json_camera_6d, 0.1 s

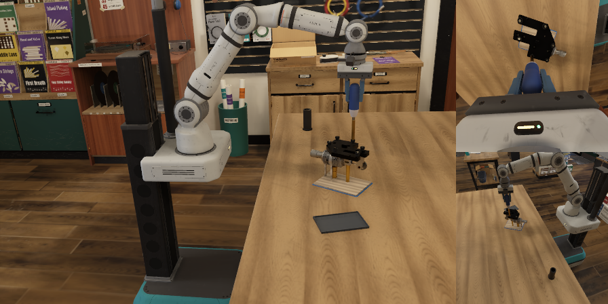R 434 -186 1558, 7 92 38, -94 -7 35, 34. Base. Camera 758, -7 -92 -38
{"arm": {"position": [0.434, -0.186, 1.558], "rotation": [-0.347, 0.378, -0.859, -0.935, -0.067, 0.348], "gripper": 0.034}, "base": [0.000, 0.000, 0.000]}

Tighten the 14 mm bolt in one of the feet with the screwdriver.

{"arm": {"position": [0.434, -0.187, 1.558], "rotation": [-0.347, 0.378, -0.859, -0.935, -0.067, 0.348], "gripper": 0.000}, "base": [0.000, 0.000, 0.000]}
